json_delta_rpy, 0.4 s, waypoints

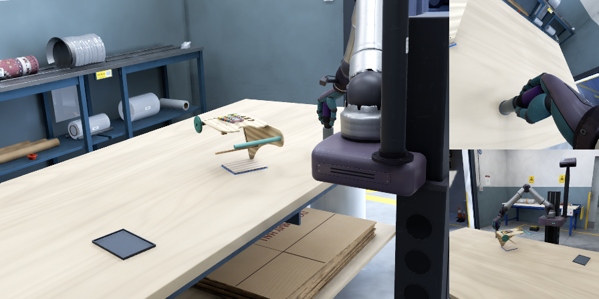R 430 -485 114, 0 0 -100, 92 -39 0, 26, tips 15 26 124, 21 67 126, 4 67 125, -13 61 122, -28 63 109. Base. Camera -508 1315 622, 59 -75 -28, -80 -60 -6

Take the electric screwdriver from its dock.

{"arm": {"position": {"x": 0.8, "y": 0.3, "z": 8.1}, "grip": 0.12, "thumb": {"thumb_x": 3.0, "thumb_y": 35.0, "thumb_z": -14.0}, "index": {"index_x": -1.0, "index_y": -23.0, "index_z": -8.0}, "middle": {"middle_x": 0.4, "middle_y": -11.2, "middle_z": -3.7}, "ring": {"ring_x": 0.0, "ring_y": -2.0, "ring_z": 0.0}, "little": {"little_x": 0.0, "little_y": -2.0, "little_z": 0.0}}, "base": {"forward": 0.0, "left": -0.2, "turn_left": 0.0}}
